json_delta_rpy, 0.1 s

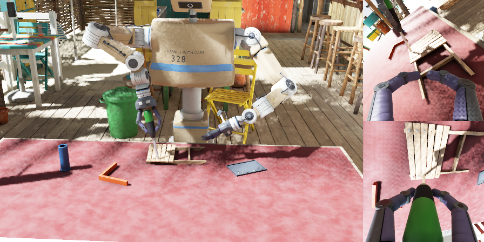R 368 -167 155, 22 22 -95, -2 98 22, 28, tips 0 -22 146, 0 22 146. L 335 58 96, 5 -88 -48, -86 21 -47, 10, tips 0 14 130, 0 -13 130. Base. Camera 1936 49 828, -93 -5 -37, -5 100 0

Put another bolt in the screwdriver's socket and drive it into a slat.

{"right": {"position": {"x": -0.3, "y": -2.0, "z": 2.0}, "rotation": {"roll": 0.2, "pitch": -0.5, "yaw": 0.0}, "grip": 0.10}, "left": {"position": {"x": 3.0, "y": 9.4, "z": 0.7}, "rotation": {"roll": 3.6, "pitch": -8.4, "yaw": -5.7}}}
